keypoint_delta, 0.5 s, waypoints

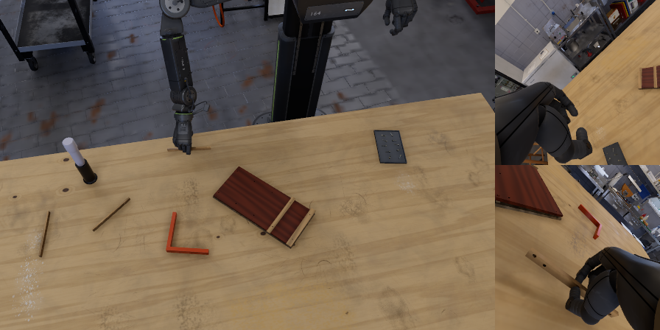R -200 1172 830, 0 100 -8, -4 -8 -100, 0, tips 15 31 90, 16 45 92, 6 38 53, -8 36 47, -18 35 43. L 383 691 887, 1 100 0, -18 0 98, 11, tips 14 -23 90, 14 -56 92, 5 -36 62, -9 -34 55, -18 -33 50. Base. Camera 1200, 1 84 55, 100 -1 0

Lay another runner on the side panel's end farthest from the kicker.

R547478458498499506510500507t501504498i501496498m500500501r500500501l500499501 L500500500499500504501500495t500500500i500501499m500500500r500500500l500500500 B500500500
